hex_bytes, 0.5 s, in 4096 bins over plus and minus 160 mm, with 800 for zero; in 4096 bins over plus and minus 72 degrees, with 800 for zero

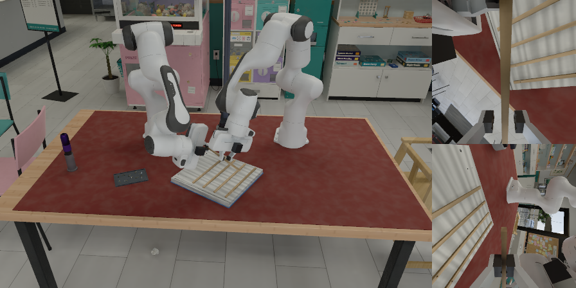R -42 792 1294, 75 37 55, 30 -93 22, 5. L 40 785 1203, -30 93 -22, 75 38 55, 26. Camera 973, 0 51 86, 100 0 0

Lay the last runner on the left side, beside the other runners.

7FF800801800800800ACF7FF8017FF800800800FFF
